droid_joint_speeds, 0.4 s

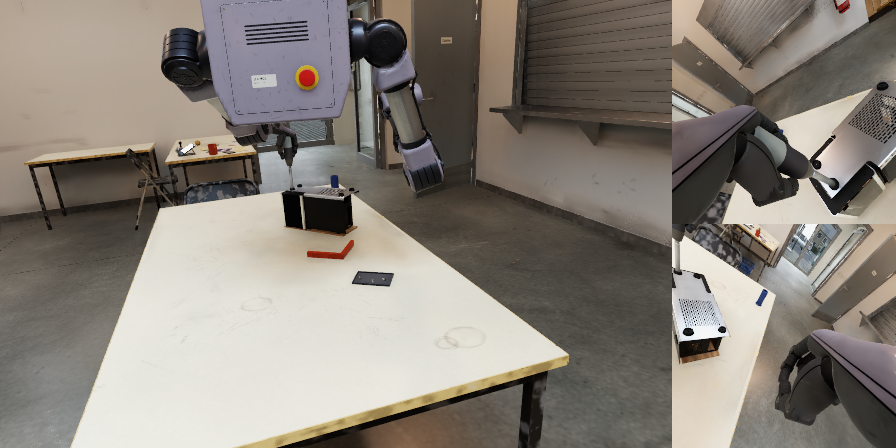R joints 7 18 124 16 -92 10, 481 -331 315, 1 0 -100, 100 0 1, 0, tips 16 41 108, 21 51 109, 5 44 69, -12 41 61, -27 39 55. L joints 49 -12 56 13 -72 -40, 713 81 302, 10 2 -99, -70 72 -6, 24, tips 12 -19 123, 22 -63 125, 5 -53 121, -12 -43 55, -28 -40 51. Torso joints 589. Base. Camera -1011 -87 591, 94 0 -33, -3 -100 -7

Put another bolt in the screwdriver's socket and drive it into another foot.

[0.00, 0.00, 0.00, 0.00, 0.00, 0.00, 1.00, 0.000, 0.000, 0.000, 0.000, 0.000, 0.000, 0.000, 0.000, 0.000, 0.000, 0.000, 0.000, 0.000, 0.000, 0.000, 0.01, 0.01, -0.01, 0.04, -0.02, 0.02, 0.59, 0.006, 0.003, 0.003, 0.001, -0.012, 0.000, 0.000, -0.039, 0.008, 0.000, 0.006, 0.020, -0.001, 0.002, 0.016, 0.000, 0.000, 0.000, 0.000]
